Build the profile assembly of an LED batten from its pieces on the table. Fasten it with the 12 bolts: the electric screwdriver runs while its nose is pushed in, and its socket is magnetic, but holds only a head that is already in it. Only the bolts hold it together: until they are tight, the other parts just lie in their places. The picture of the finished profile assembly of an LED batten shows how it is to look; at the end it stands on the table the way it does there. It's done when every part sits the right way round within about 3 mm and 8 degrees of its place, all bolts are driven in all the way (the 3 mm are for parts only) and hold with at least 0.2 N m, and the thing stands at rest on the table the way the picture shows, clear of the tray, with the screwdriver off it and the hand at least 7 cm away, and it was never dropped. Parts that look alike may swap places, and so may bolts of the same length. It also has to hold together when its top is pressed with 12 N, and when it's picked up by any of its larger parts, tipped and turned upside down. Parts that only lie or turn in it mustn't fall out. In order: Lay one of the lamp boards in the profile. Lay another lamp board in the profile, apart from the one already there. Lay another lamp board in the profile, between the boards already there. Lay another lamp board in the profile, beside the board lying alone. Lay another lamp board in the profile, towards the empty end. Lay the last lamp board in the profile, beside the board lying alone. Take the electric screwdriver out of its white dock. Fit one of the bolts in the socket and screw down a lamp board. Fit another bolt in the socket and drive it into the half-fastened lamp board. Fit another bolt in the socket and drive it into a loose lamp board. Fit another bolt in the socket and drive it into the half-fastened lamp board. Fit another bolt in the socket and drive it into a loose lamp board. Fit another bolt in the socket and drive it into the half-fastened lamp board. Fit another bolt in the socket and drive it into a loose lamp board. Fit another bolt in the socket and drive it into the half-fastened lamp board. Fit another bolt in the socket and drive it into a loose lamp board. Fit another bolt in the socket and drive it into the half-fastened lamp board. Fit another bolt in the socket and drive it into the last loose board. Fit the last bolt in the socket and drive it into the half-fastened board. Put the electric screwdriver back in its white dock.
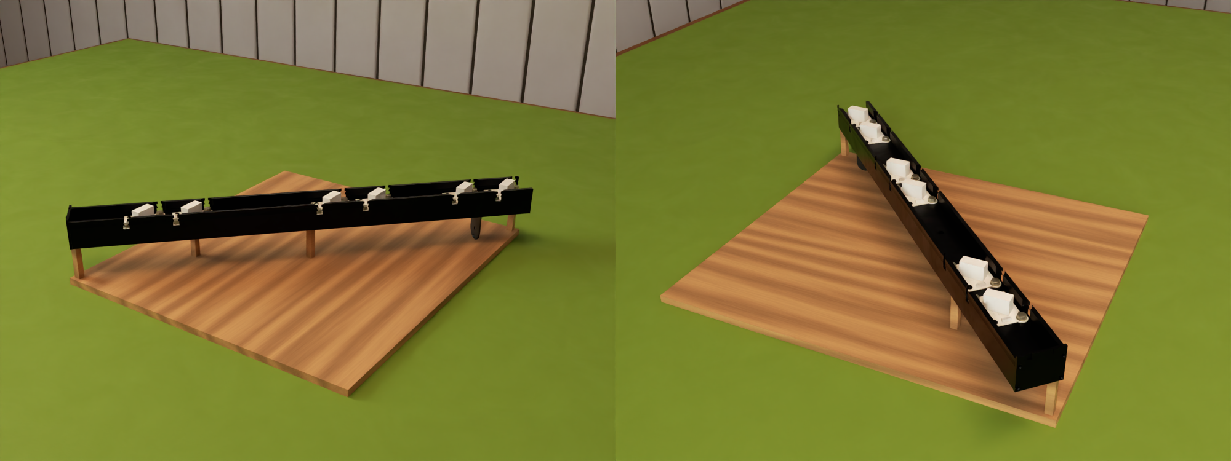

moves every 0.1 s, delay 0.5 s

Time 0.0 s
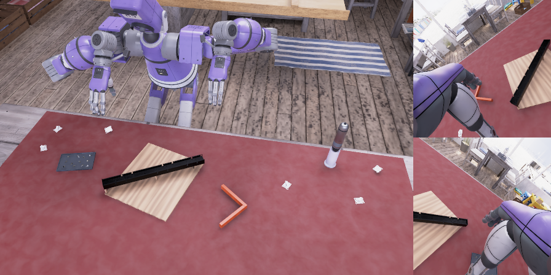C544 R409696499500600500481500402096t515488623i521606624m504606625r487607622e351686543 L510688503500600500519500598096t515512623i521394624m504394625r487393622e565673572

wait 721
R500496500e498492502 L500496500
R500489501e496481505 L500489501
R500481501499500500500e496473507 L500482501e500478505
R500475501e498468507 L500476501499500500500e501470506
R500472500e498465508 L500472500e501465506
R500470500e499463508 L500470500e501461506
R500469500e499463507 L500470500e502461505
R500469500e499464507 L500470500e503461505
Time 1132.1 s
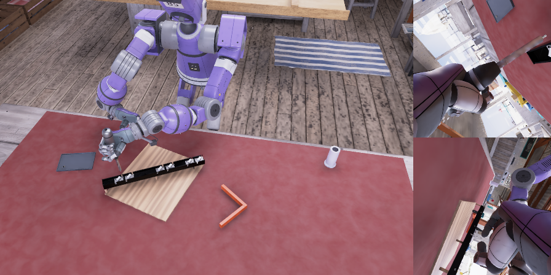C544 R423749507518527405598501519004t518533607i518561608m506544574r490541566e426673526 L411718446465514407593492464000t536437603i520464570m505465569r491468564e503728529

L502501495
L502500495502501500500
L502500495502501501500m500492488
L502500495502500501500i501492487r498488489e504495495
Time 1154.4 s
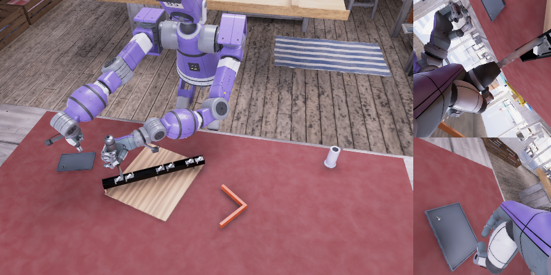C544 R372746486521598499444513582005t518533607i518561608m506544574r490541566e416681528 L413723443465513407593493464000t536437603i520464570m505465569r491468564e511723521

R497506499496494502500t502491510
Rt502495504i500502502 Lm501492488
Rt500499501
Rt500499500
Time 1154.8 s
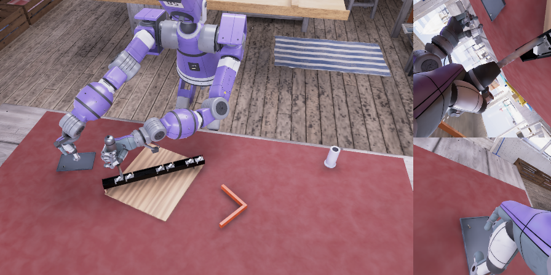C544 R364753480510599488418515555032t515515612i515581614m506544574r490541566e424674526 L413723443465513407593493464000t536437603i520464570m505465569r491468564e511723521

Rt499499499
hold
hold
hold
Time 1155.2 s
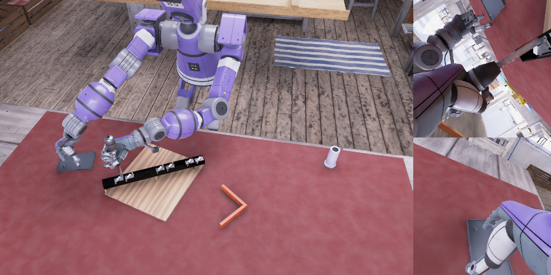C544 R362755479509598484413516547049t516503625i515591625m506544574r490541566e425672526 L413723443465513407593493464000t536437603i520464570m506465569r491468564e511723521

Lr499488489
hold
hold
Lr499488490
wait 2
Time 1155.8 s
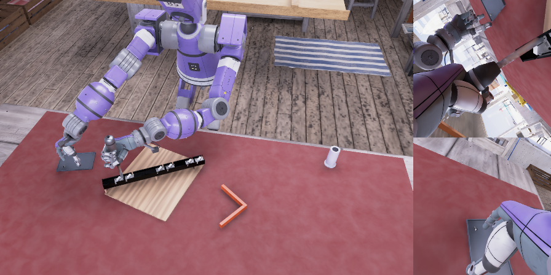C544 R362756479509598484414516548051t515502624i515592625m506544574r490541566e425672526 L413723443465513407593493464000t536437603i520464570m506465569r491468564e511723521

hold
Lm500492489
hold
hold
hold
hold
hold
hold
hold
hold
hold
hold
hold
Li501492486
Lr499488491
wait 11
Lr499488490
R498501499
R494502495500501500500
R490504492500503500500
R488508491500503500500
R489509492500502500500
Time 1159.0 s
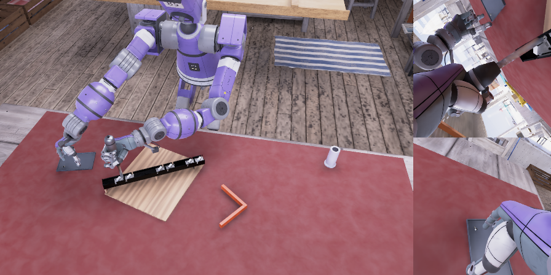C544 R362756479509598484414516548051t515502624i515592625m506544574r490541566e425672526 L413723443465513407593493464000t536437603i520464570m505465569r491468564e511723521

R494510496
R497510499
R499508499 Li502492486
R500505499
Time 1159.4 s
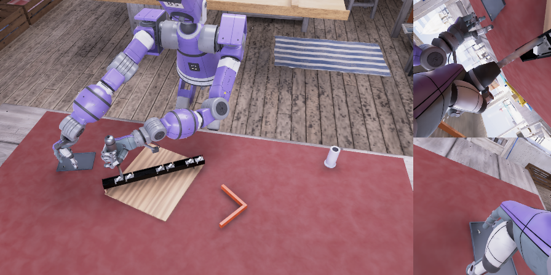C544 R359757476509598484415515550051t515502624i515592625m506544574r490541566e421676527 L413723443465513407593493464000t536437603i520464570m505465569r491468564e511723521

R503503501
R505500501e510499497
R506499501
R506500501 Lr498488490
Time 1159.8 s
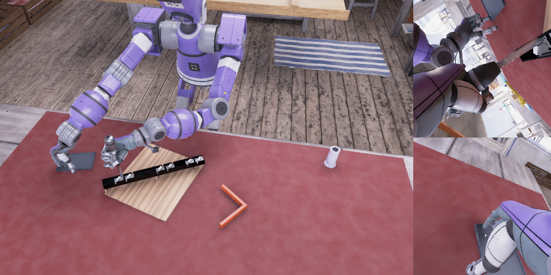C544 R357761475508598484415515551051t515502624i515592625m506544574r490541566e415684528 L413723443465513407593493463000t536437603i520464570m505465569r491468564e511723521

R507500500
R507500500
R506500500
R505500501
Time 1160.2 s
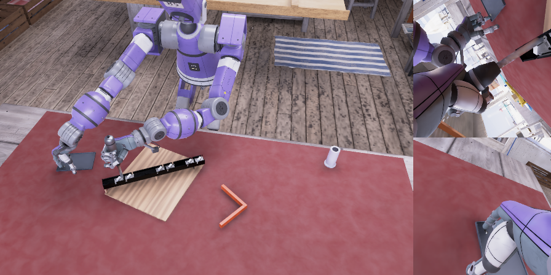C544 R358762475508598484415515551051t515502624i515592625m506544574r490541566e417685528 L413723443465513407593493464000t536437603i520464570m505465569r491468564e511723521

R502497501e499493500 Lr499488490
R499494501501500500500t500503499i500495496
R494490505503500502500t500508493i500490487
R491490512506500504500t501513484i501488483
